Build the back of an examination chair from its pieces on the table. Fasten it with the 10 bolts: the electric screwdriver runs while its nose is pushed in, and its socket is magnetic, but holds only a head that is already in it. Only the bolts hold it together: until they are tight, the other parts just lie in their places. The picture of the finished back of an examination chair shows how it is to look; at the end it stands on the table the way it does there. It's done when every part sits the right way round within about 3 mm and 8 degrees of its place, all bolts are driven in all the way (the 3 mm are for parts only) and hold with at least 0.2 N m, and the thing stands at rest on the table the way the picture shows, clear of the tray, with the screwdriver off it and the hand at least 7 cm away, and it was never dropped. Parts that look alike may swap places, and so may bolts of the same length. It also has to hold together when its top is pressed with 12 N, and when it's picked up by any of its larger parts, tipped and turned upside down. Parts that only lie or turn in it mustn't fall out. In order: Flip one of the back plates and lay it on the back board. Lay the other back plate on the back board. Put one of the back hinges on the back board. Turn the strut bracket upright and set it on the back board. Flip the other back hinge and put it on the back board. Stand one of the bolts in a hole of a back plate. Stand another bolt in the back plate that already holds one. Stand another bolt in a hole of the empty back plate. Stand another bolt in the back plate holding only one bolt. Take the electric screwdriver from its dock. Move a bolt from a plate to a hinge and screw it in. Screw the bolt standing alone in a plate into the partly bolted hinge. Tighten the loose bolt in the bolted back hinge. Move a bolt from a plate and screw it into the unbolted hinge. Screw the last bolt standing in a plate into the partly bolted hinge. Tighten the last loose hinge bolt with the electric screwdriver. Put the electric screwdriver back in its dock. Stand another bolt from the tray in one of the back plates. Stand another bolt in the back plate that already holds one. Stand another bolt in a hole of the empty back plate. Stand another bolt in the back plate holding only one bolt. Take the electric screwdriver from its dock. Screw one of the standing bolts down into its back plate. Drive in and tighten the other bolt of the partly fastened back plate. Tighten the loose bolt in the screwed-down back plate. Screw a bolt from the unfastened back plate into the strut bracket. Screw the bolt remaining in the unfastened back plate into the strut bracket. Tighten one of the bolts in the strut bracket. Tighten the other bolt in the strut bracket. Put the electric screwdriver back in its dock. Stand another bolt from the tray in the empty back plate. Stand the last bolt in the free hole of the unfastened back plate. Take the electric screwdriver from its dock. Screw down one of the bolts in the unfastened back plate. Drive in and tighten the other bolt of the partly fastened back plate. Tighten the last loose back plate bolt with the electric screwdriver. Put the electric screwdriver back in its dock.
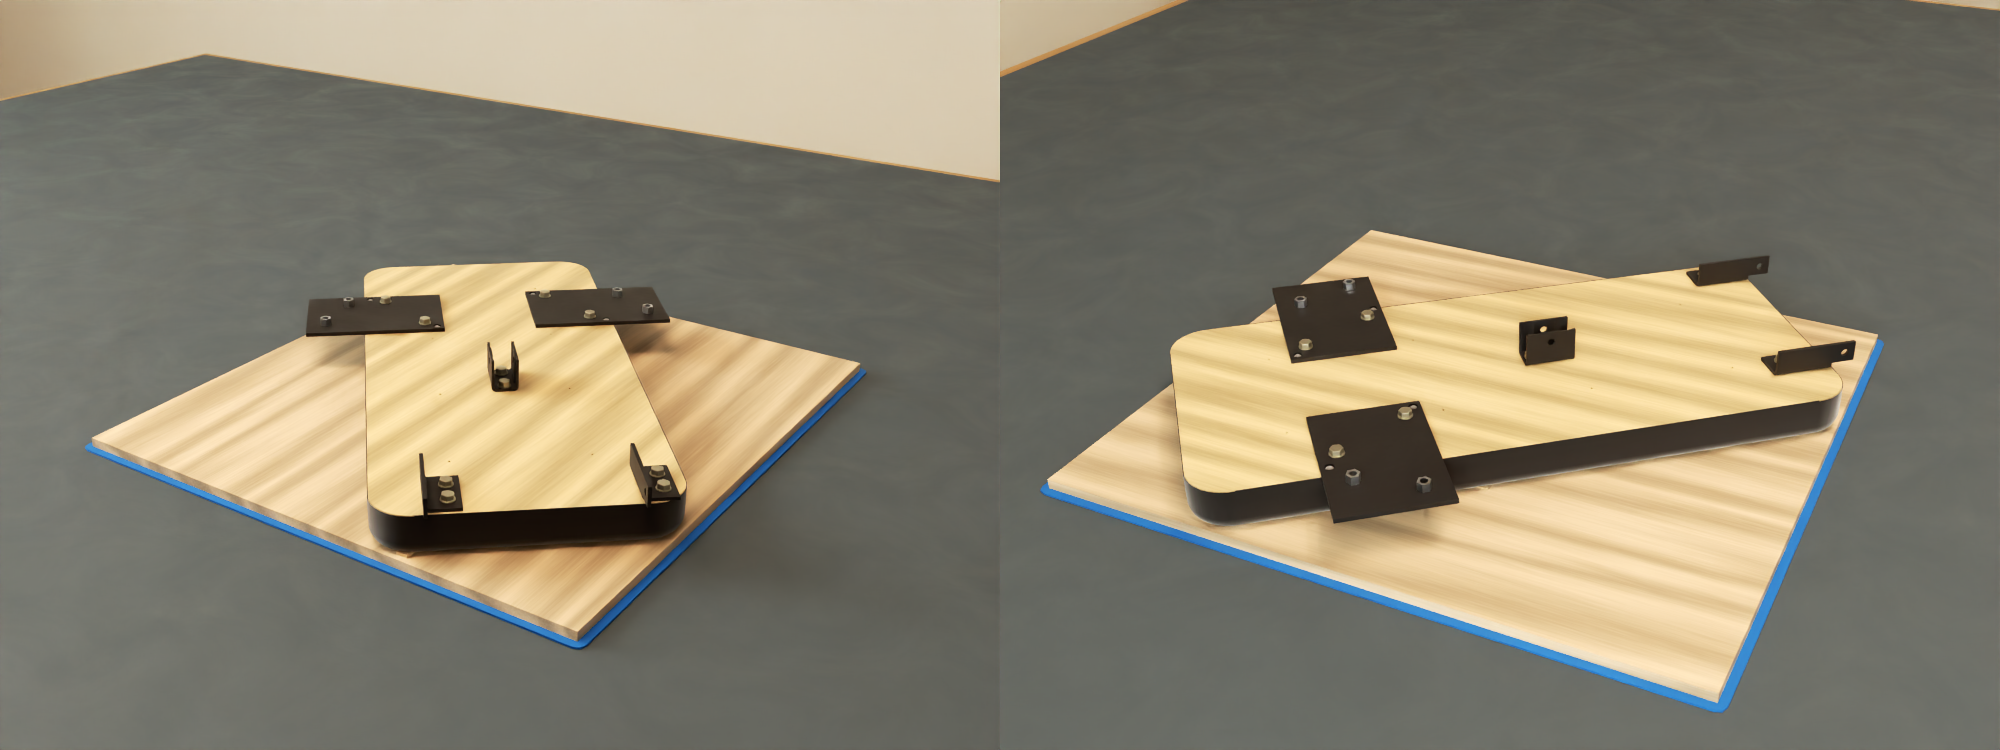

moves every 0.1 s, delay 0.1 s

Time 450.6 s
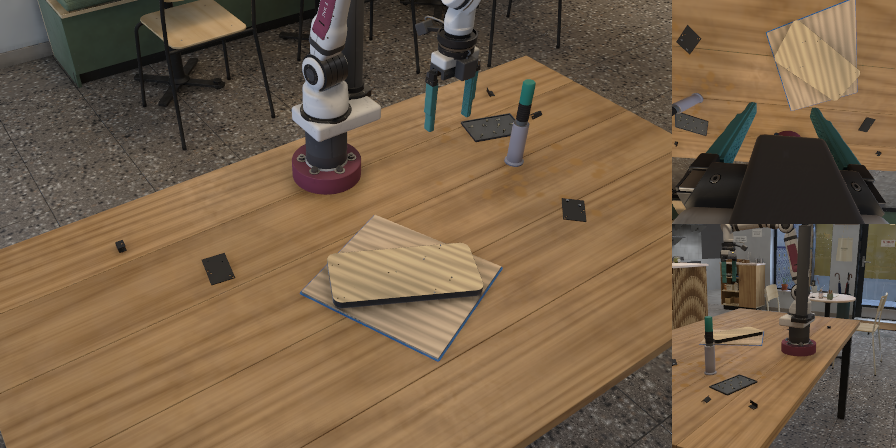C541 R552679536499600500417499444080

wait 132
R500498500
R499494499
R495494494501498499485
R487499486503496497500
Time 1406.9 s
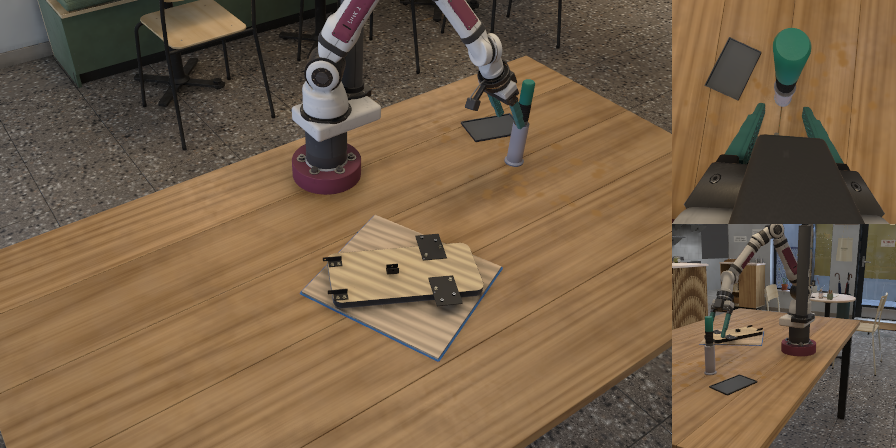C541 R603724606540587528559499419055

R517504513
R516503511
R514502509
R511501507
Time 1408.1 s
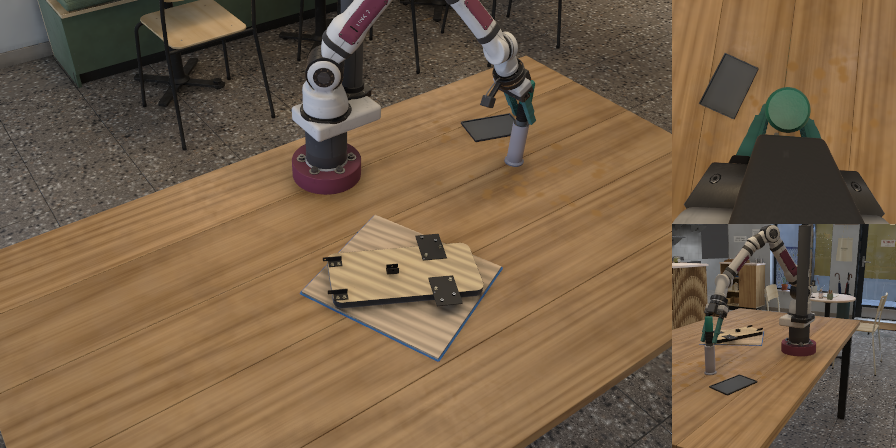C541 R613727613541587528559498419039

hold
hold
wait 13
R501498499
R500494499
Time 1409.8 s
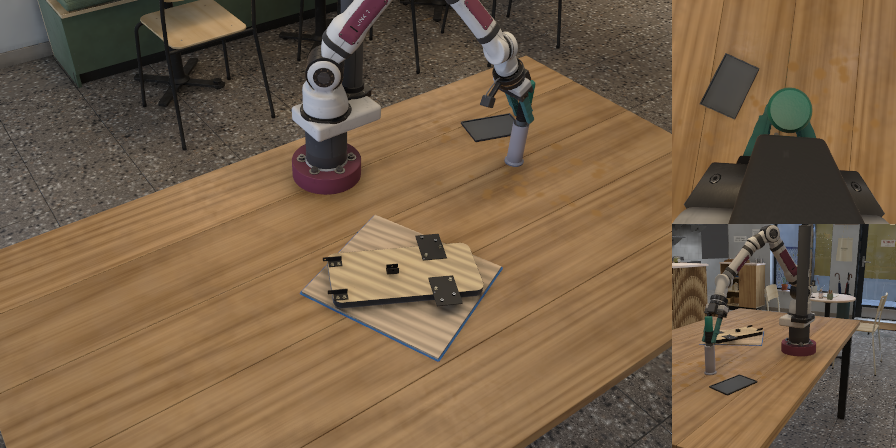C541 R613727613541587528559499419030

R500486499
R500478500
R501468500
R501458500
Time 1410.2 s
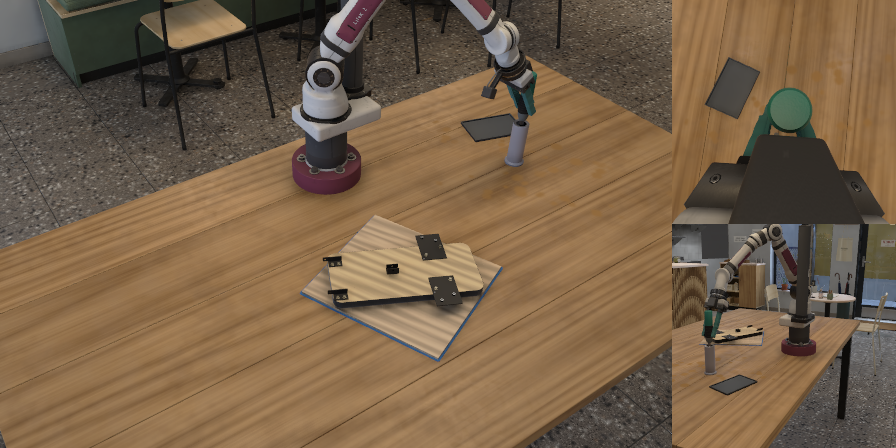C541 R613720613541587528559498419030

R500451501
R499447501
R498454489500500501500
R496471468499500501500
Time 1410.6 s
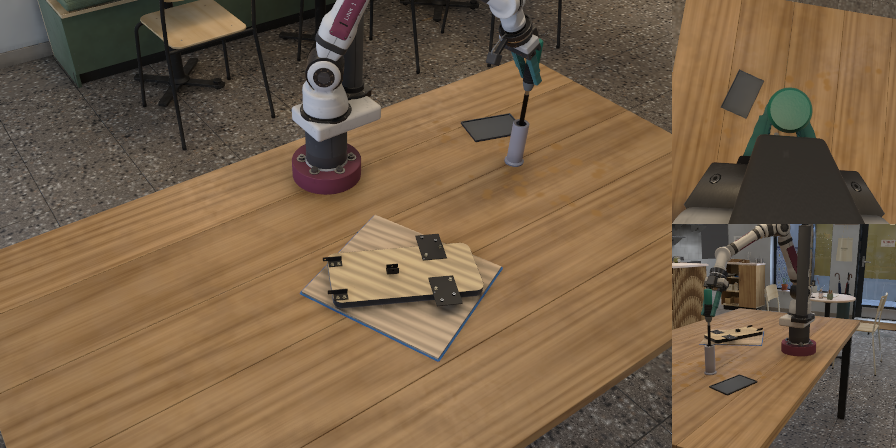C541 R613701613541587528559498419029

R494486454498500502500
R492495449497500502500
R489500448497500502500
R485504450497500503500
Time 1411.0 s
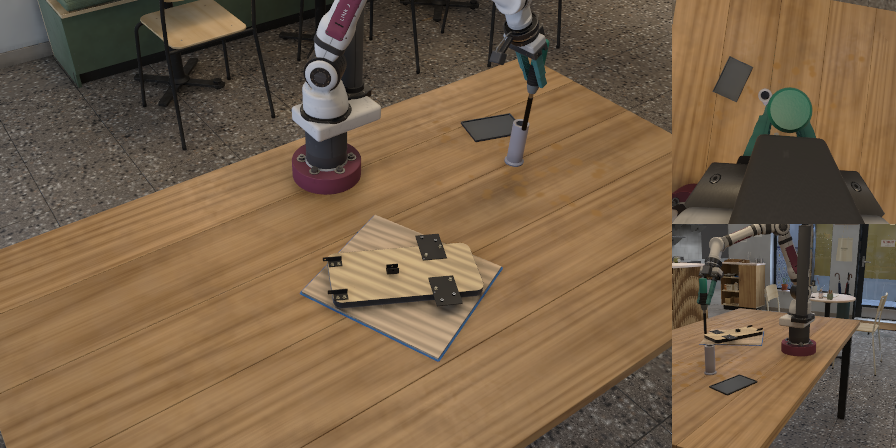C541 R610693593539589526559498419030

R482506451
R480505449499500502500
R477505449499500502500
R474506450499500502500
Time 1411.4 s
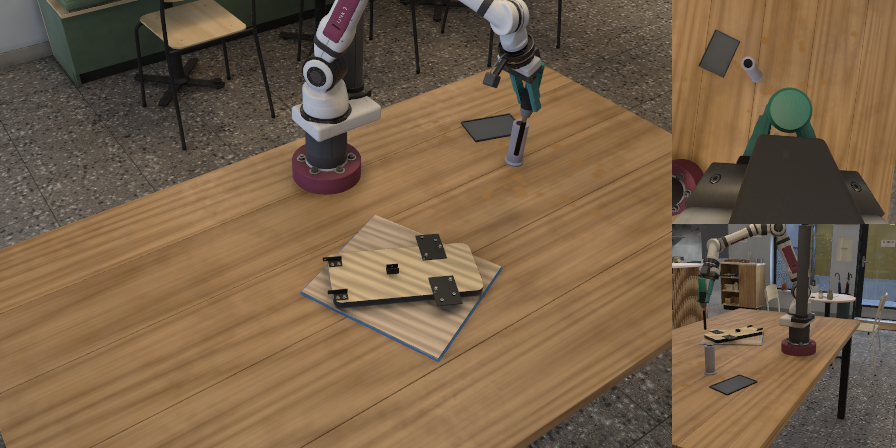C541 R603694574536590524559498419030

R470507453
R466506455500500501500
R464506457
R463507458501500500500
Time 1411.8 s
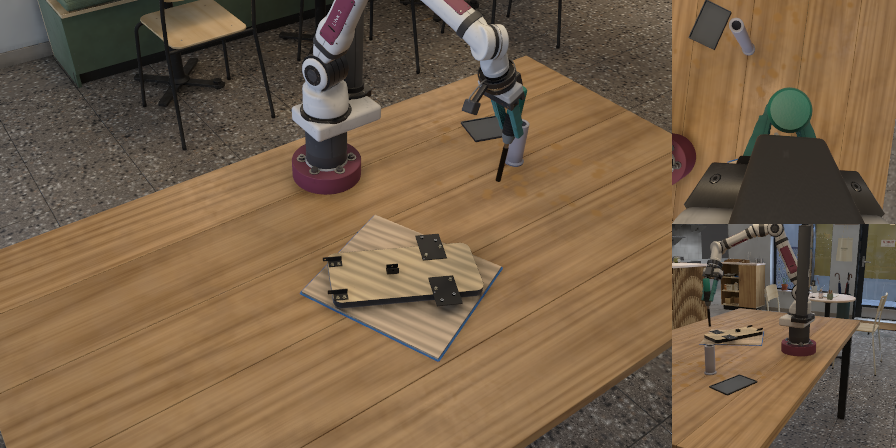C541 R590697553535590525559499419030

R463507461
R463507464501500499500
R462508468501500498500
R459510472502500498500
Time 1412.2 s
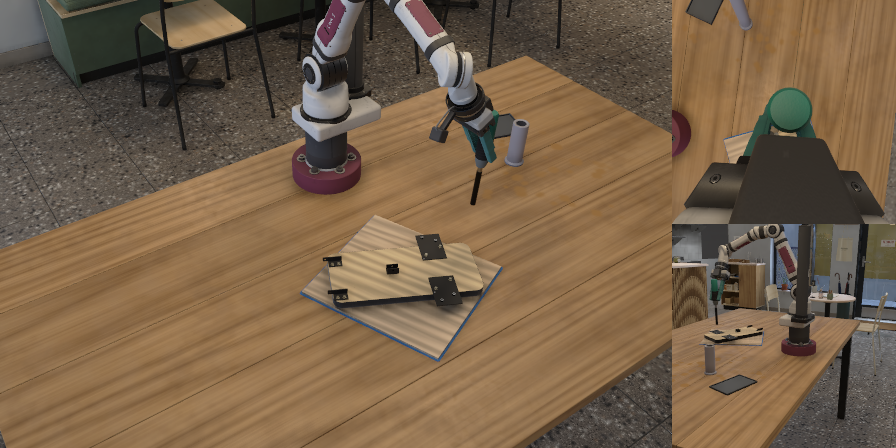C541 R571700535537589527559499419030

R462513477501500498500
R470514483501500498500
R480514489501501498500
R489513494
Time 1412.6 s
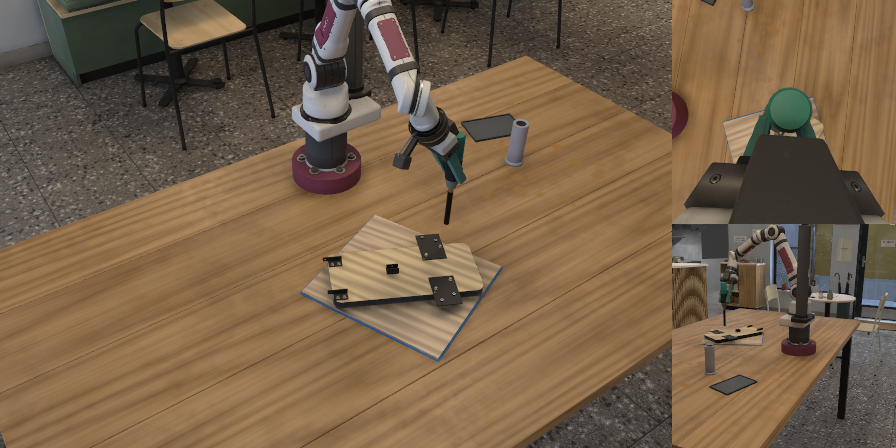C541 R558705526540587528559499419030

R495509497
hold
R499500500
hold
hold
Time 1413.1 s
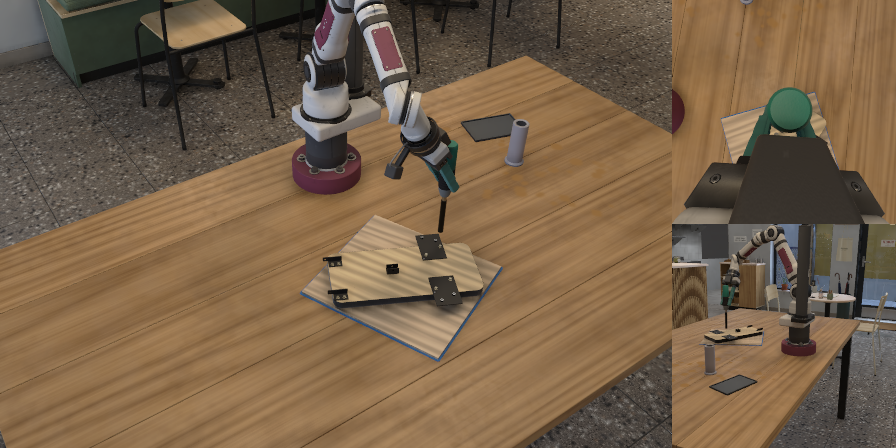C541 R555709525541587528558499419030

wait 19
R500500500
R501503500
R502508500499500500500
R502512499
R501513499
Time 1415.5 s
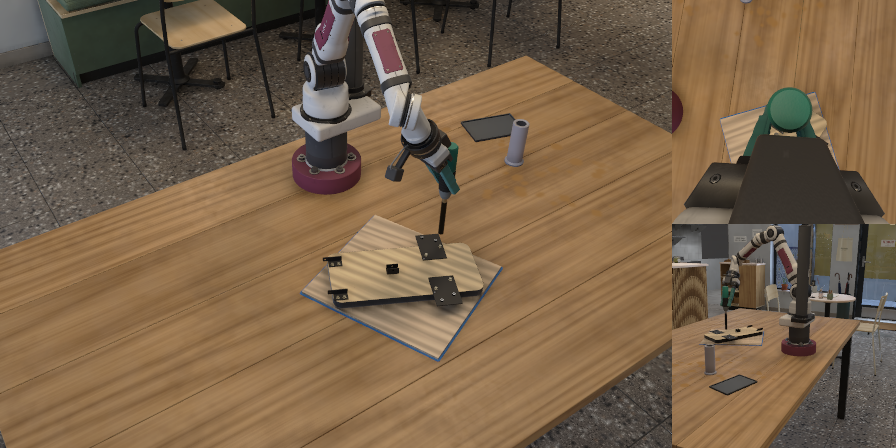C541 R555711525541587528558498419030

R500512499
R500510500
R500508500
R501506499
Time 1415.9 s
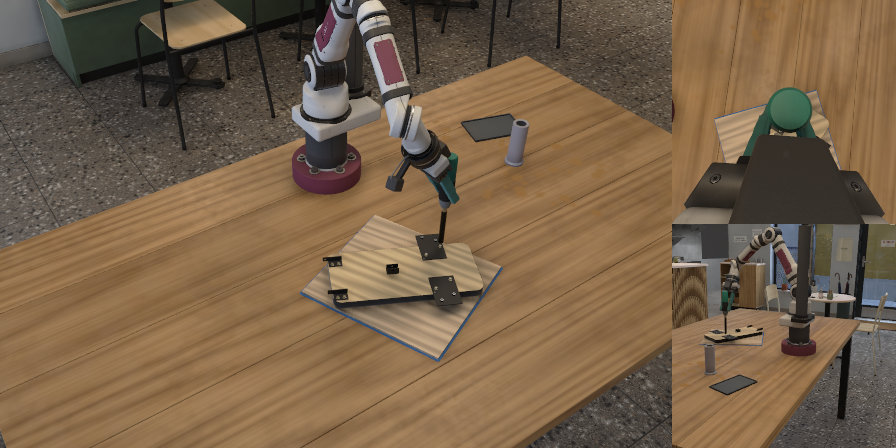C541 R555717524541587528558498419030

R500504500
R500504500
R500502500
R501501501
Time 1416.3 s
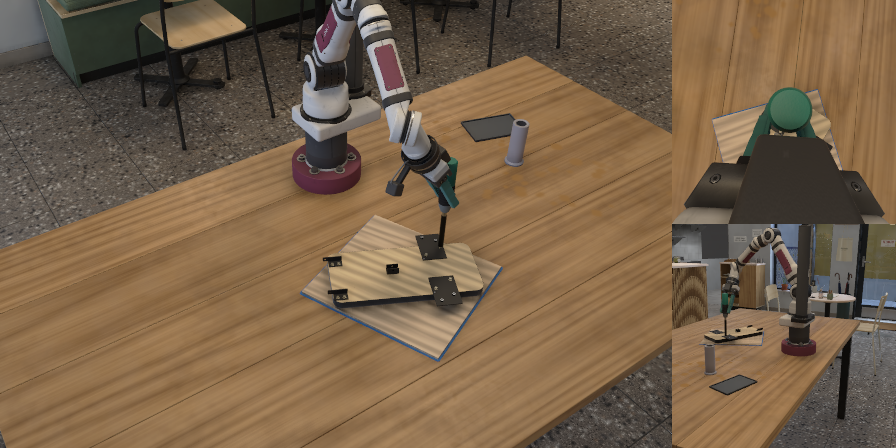C541 R556719524541587528558498419030

R501501500
R500501498
R499501497
R497502498
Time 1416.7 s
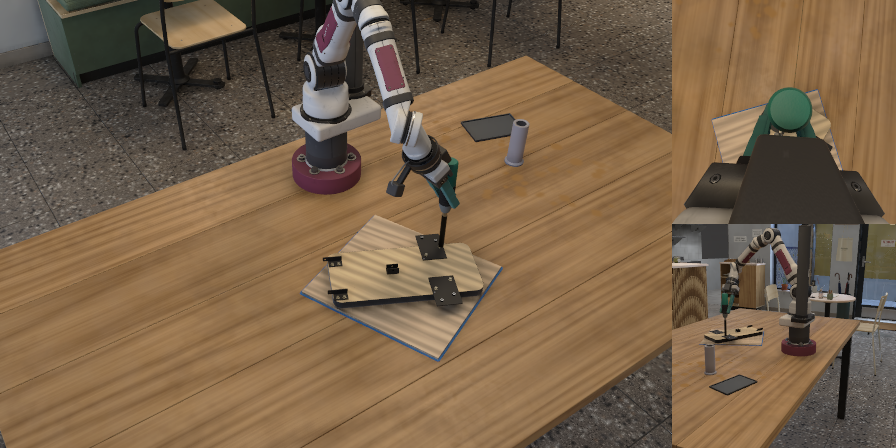C541 R556719524541587528558498419030

R497502501
R497501504
R499501504
R501501503
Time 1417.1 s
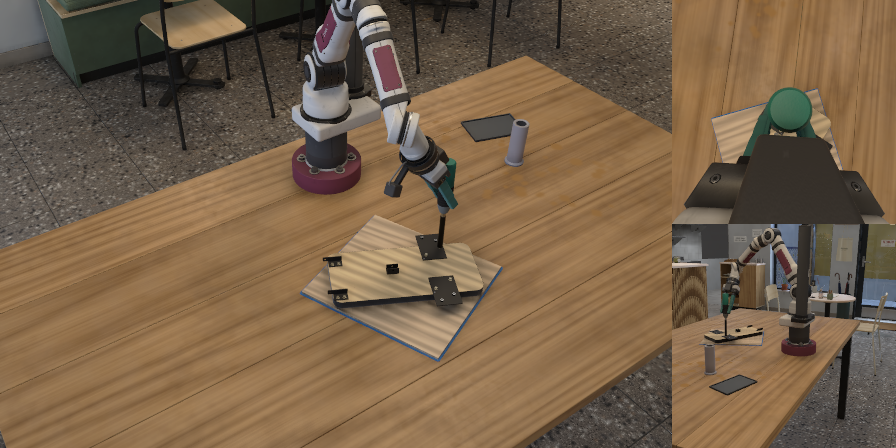C541 R555719524542587527558497419030

R503501502
R504502501
R502501499
R500501498
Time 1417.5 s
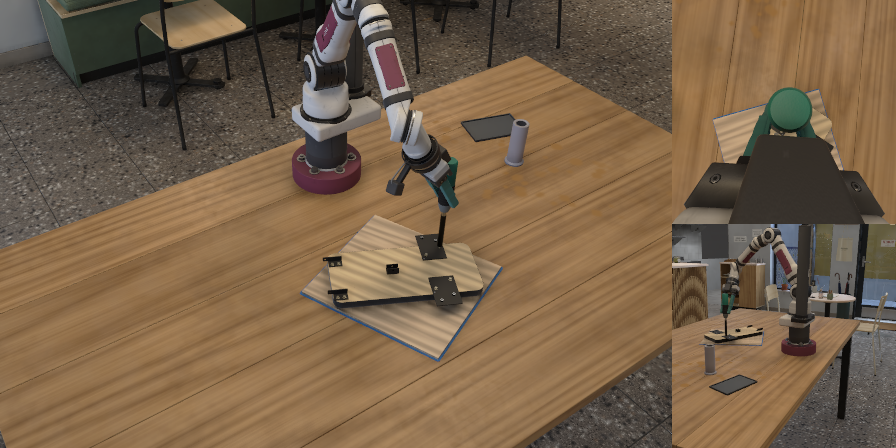C541 R556719525540587527558499419030

hold
hold
hold
hold
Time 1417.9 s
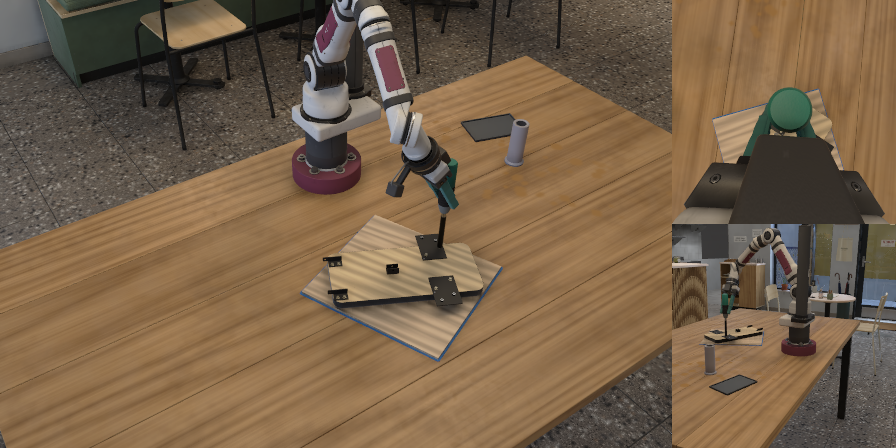C541 R556720525540587528558499419030

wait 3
R500501500
R500503499
R501504499
R501504499
R501504500
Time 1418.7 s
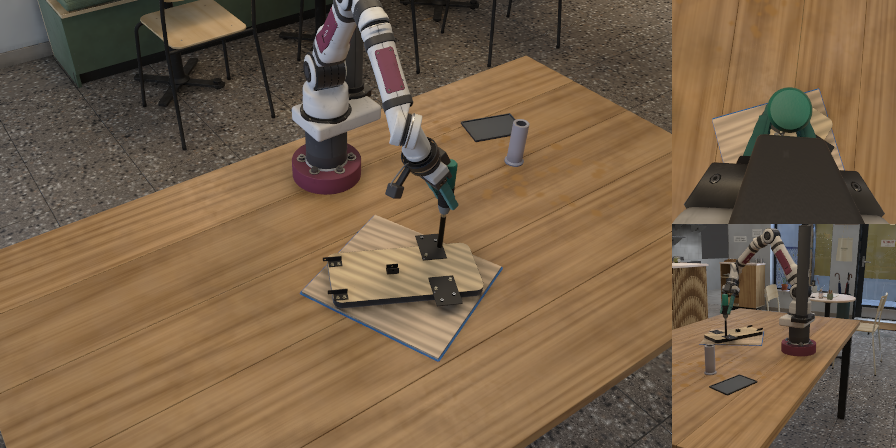C541 R555720525541587528558499419030

hold
hold
hold
R500502500
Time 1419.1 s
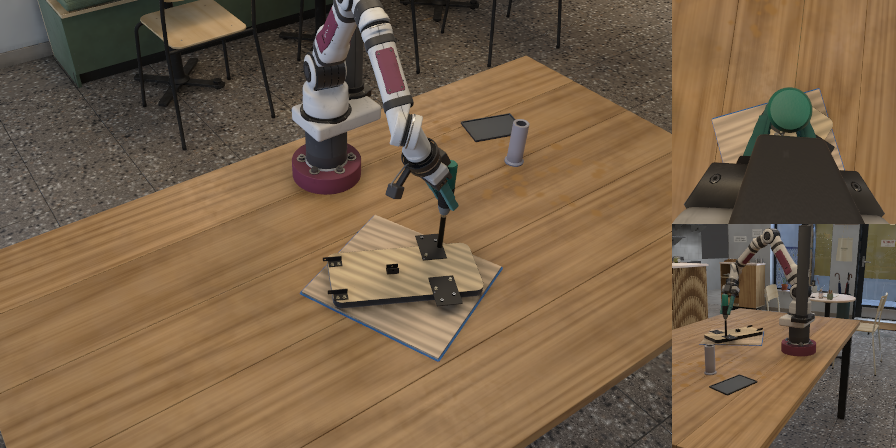C541 R556721525540587528558499419030

hold
hold
hold
hold
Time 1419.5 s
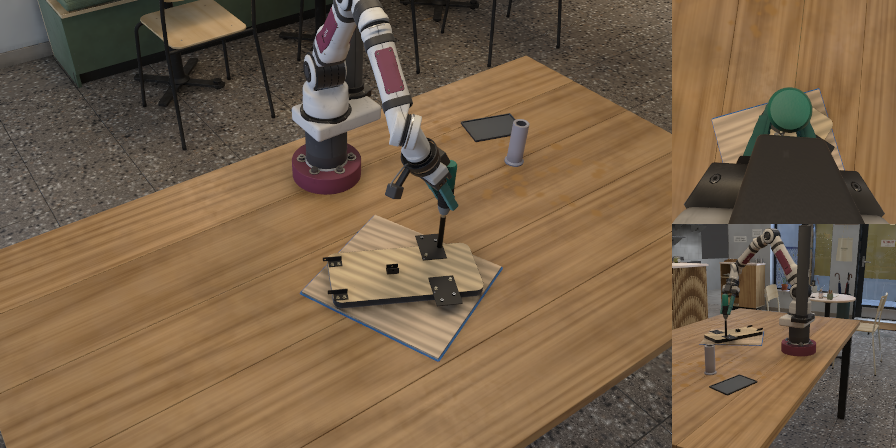C541 R555721525541587528558499419030

hold
hold
hold
hold
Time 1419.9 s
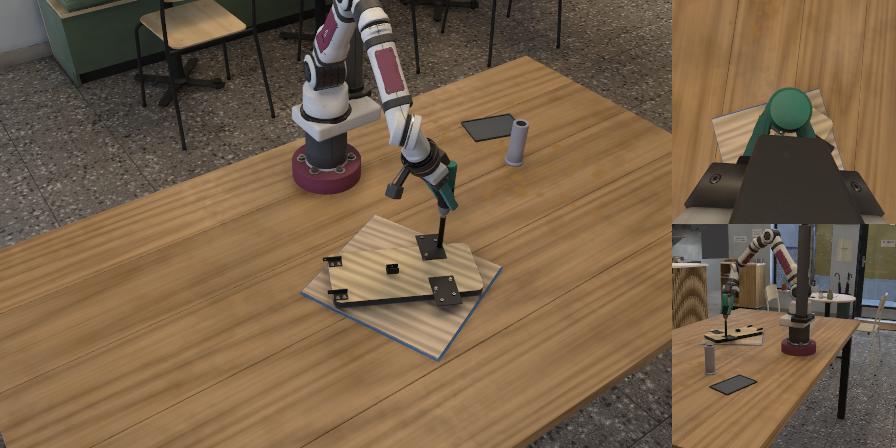C541 R555721525541587528558499419030

hold
R501501500
R501499500
R500499500
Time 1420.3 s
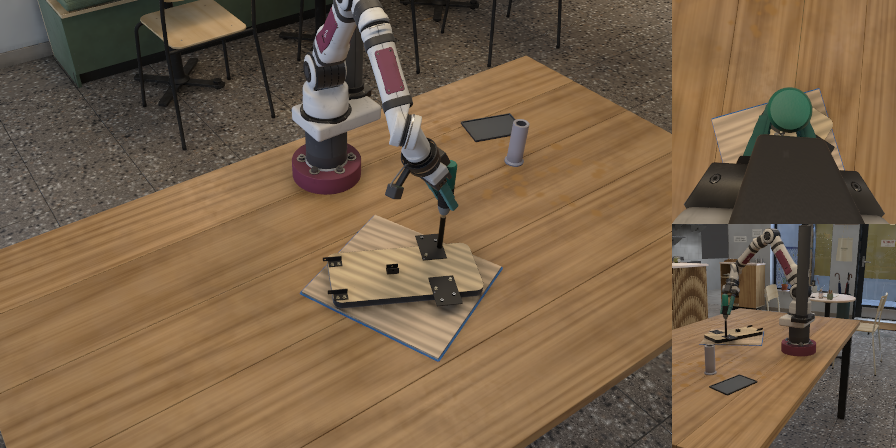C541 R555721525541587528558499419030

hold
hold
hold
hold
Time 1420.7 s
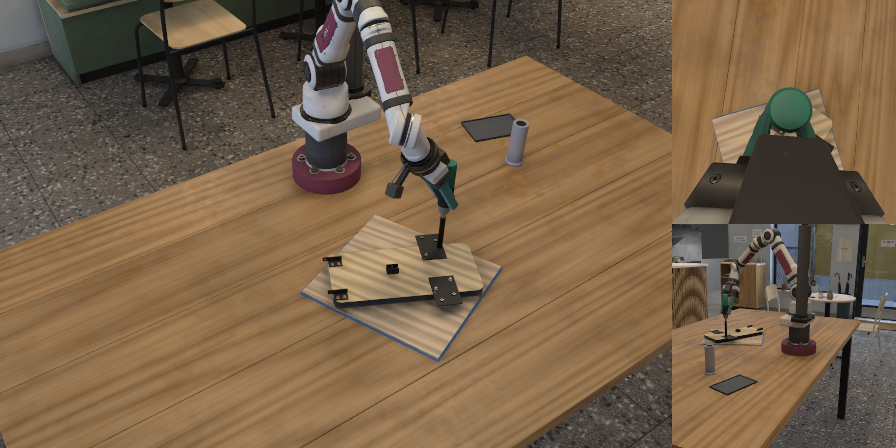C541 R555720525541587528558499419030

hold
hold
hold
hold
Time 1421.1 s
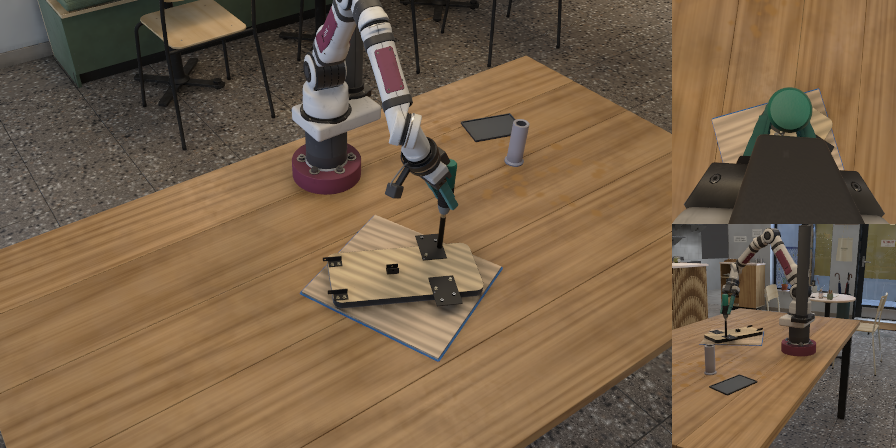C541 R555720525541587528558499419030

hold
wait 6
R501496500
R500491500
R495485496
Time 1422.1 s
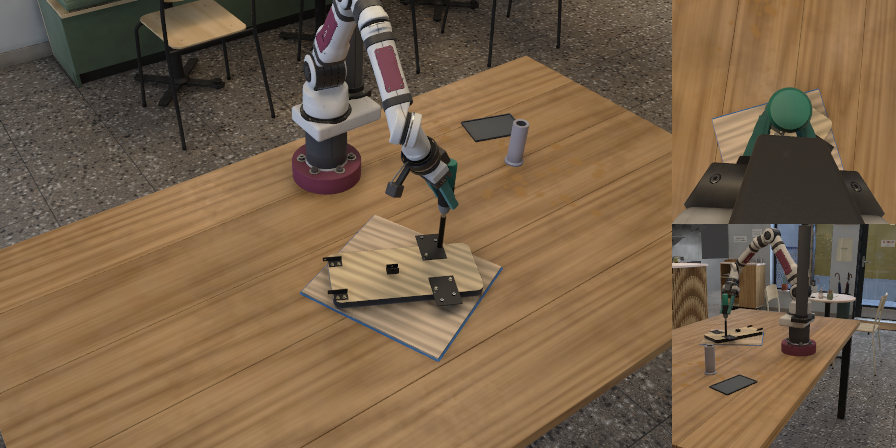C541 R555720525541587528558499419030

R490483492
R486487488
R484493486
R487500489
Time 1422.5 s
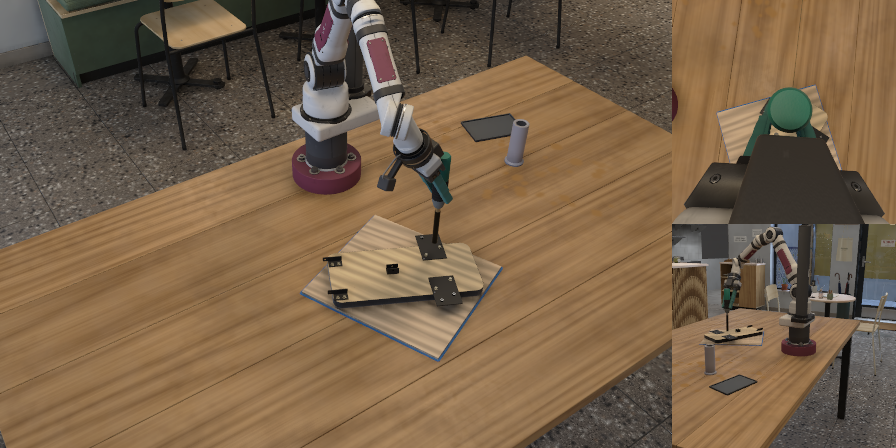C541 R551714521541587527558498419030

R493505494
R497505498
hold
hold
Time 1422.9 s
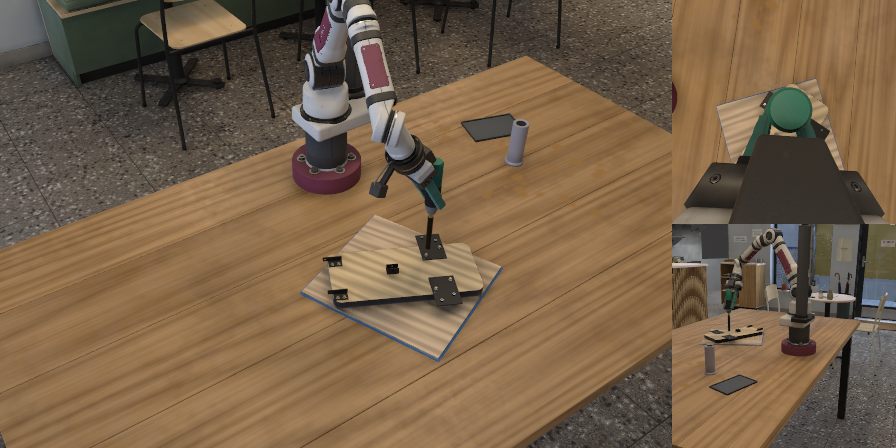C541 R548715518541587528558498419030

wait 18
R500501500
R499503500
R499505500
R499505500
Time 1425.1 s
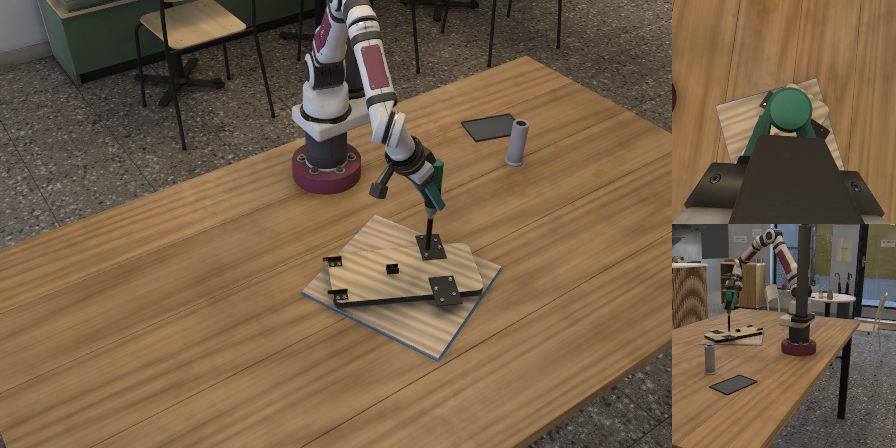C541 R548716518541587527558498419030

R500505500
R500504500
R500503500
R500503499
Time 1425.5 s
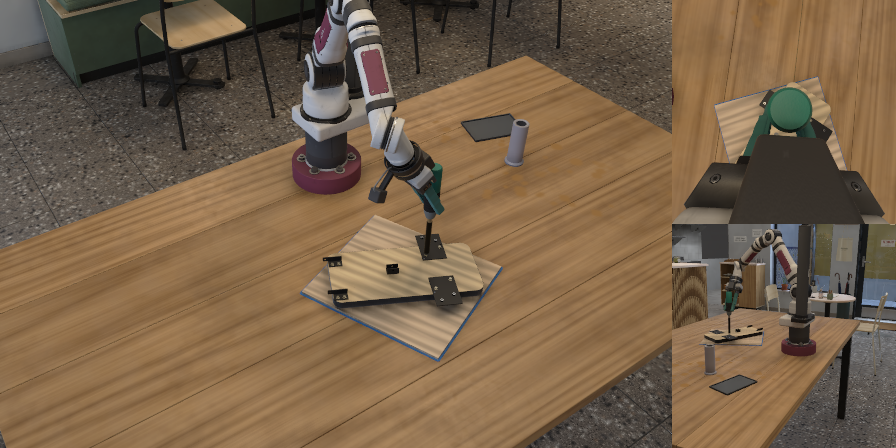C541 R548718518541587528558498419030

R500502499
R500501500
R501501501500500500500
R501500502
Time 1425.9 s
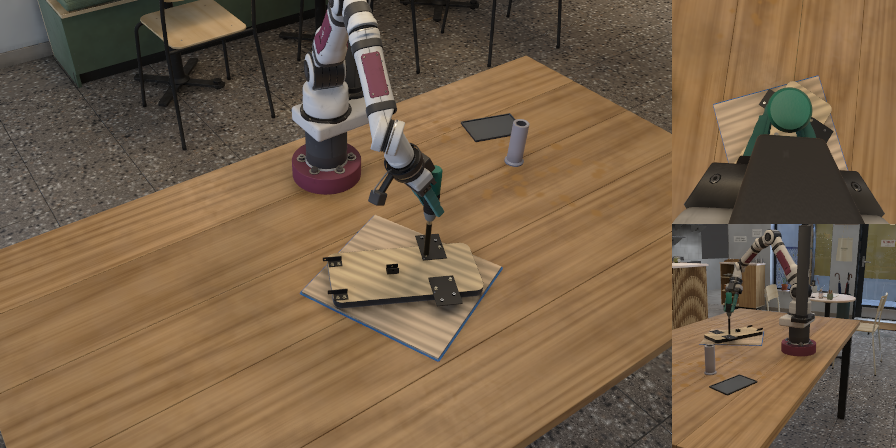C541 R548720518541587528558498419030

R501499501
R501499498
R500500497
R499499498
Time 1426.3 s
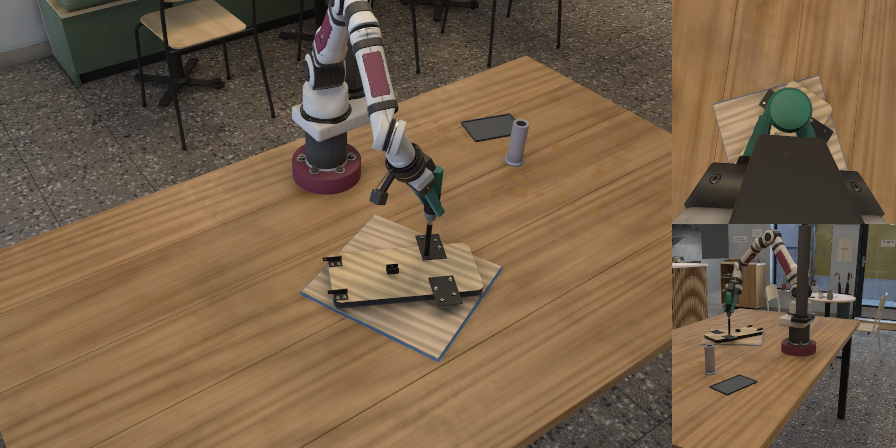C541 R548720518540587527558499419030

R498499499
R497500500
R498500502
R499500503
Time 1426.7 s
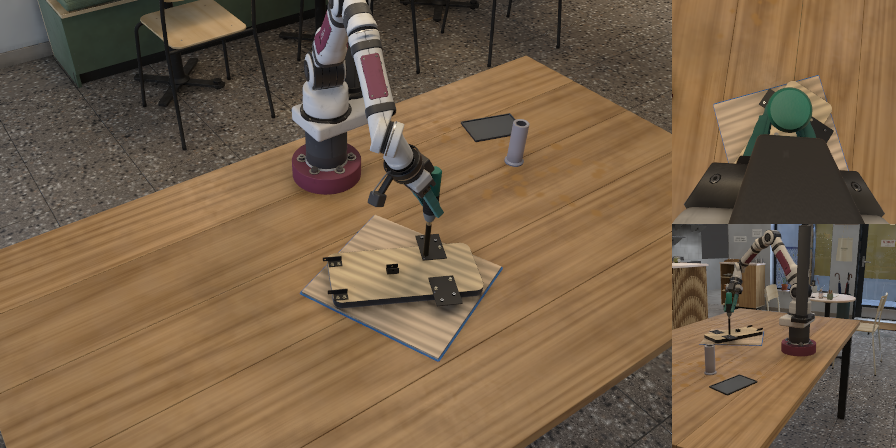C541 R547720518541587528558499419030

R501500502
R502500501
R502500500
R501500498
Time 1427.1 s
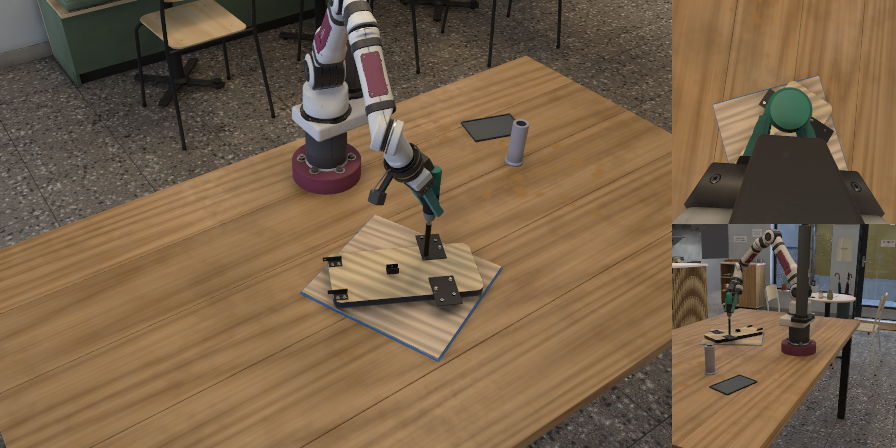C541 R547720519541587527558498419030

hold
hold
hold
hold
hold
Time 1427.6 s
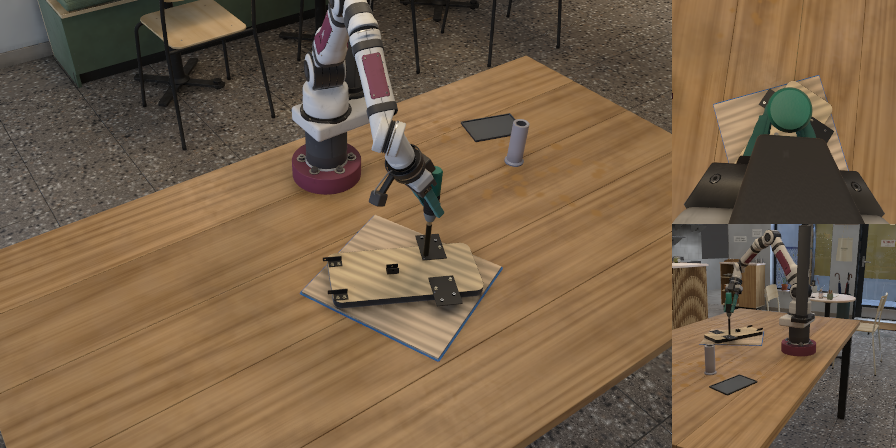C541 R548720518540587528558499419030

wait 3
R500502500
R500504500
R500504500
R500504500
R500504500
